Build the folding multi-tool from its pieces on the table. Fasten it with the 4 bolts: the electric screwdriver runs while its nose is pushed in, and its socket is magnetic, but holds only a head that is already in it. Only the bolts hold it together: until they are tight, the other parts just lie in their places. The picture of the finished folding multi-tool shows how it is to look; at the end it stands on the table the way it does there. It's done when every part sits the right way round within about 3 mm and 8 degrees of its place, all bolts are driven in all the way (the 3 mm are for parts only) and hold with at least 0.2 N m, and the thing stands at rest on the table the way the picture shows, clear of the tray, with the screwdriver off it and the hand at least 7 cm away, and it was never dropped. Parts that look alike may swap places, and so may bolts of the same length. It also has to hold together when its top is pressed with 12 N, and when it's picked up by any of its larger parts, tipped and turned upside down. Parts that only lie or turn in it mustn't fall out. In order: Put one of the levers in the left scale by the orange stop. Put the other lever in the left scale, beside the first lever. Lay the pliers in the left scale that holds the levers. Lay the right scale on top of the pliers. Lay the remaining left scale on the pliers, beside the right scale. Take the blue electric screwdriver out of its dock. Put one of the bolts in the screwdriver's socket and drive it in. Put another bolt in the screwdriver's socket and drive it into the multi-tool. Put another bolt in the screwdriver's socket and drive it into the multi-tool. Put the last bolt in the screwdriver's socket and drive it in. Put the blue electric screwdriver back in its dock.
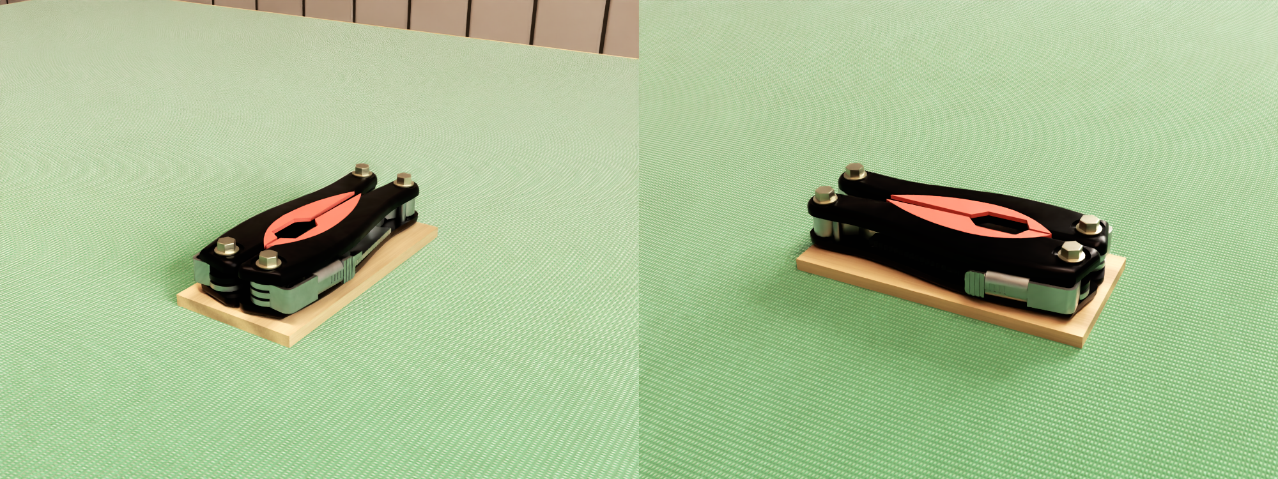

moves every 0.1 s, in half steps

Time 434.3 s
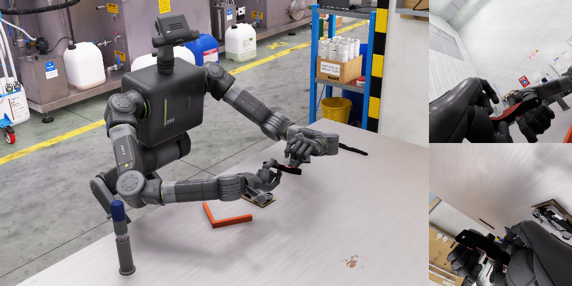C526 R541708618565457563527590534008t518531607i518562608m507545563r490543556l478542551e427713599 L548707618436542435526591533021t517478606i517428608m507456574r490460566l479461559e549720720

hold
hold
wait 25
L496498502498498501500
L495500498496496502500
L494502496495492503500
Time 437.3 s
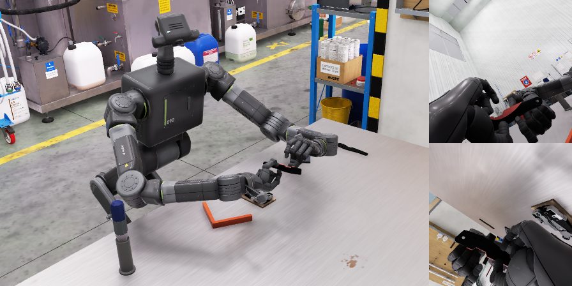C526 R541708618565457563527590534008t518531607i518562608m507545563r490543556l478542551e427713599 L547707617437541434525591533021t517478606i517428608m507456574r490460566l479461559e549721720

L489504492492488506500
L488508488488486508500
L485510487488486508500e478530504
L486508489489488505500
L485506492493492503500
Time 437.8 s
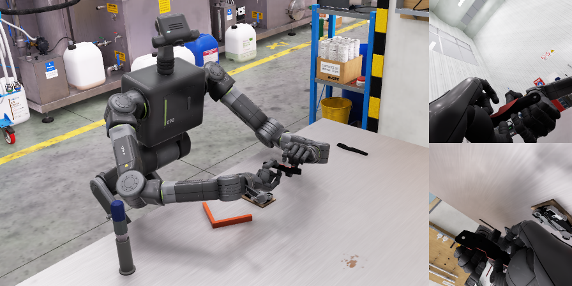C526 R541709618565457563527590534008t518531607i518562608m507545563r490543556l478542551e427713599 L545709614443531424516595527021t517478606i517428608m507456574r490460566l479461559e544728722

L488502493496496502500
L493500495498498501500
L495498498
R499498503 L497498499
hold
Lt500498500i500502500
